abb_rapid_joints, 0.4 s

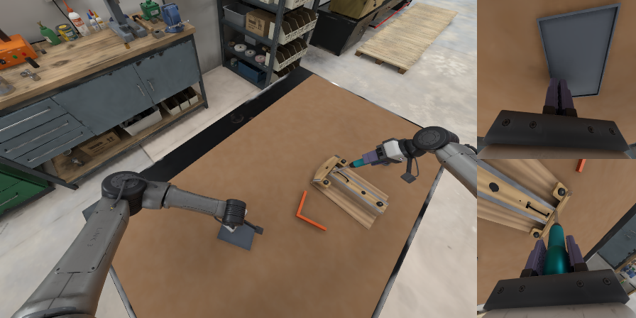R joints 66 70 -74 75 107 -72 0, 537 -513 225, 15 39 -91, -3 92 39, 34. L joints 65 18 -111 108 -123 73 -28, 339 14 40, 0 0 -100, -79 61 0, 3. Torso joints 391. Base. Head 0 60. Camera 227 0 764, 50 0 -87, 0 -100 0
T_ROB_R: MoveAbsJ [65.9,69.7,-73.6,74.9,107.1,-72.1,-0.5], vmax, fine, tool0;
T_ROB_R: g_MoveTo 34.0;
T_ROB_L: MoveAbsJ [65.1,17.6,-110.9,108.0,-122.9,72.8,-27.7], vmax, fine, tool0;
T_ROB_L: g_MoveTo 2.7;
Set_torso [391.4];
Set_base [0.0,0.0,0.0];
Set_head [0.1,59.9];

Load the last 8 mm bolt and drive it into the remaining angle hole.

T_ROB_R: MoveAbsJ [65.9,69.7,-73.5,74.8,107.2,-72.2,-0.5], vmax, fine, tool0;
T_ROB_R: g_MoveTo 0.0;
T_ROB_L: MoveAbsJ [60.6,16.4,-104.6,104.6,-124.4,77.2,-4.1], vmax, fine, tool0;
T_ROB_L: g_MoveTo 4.8;
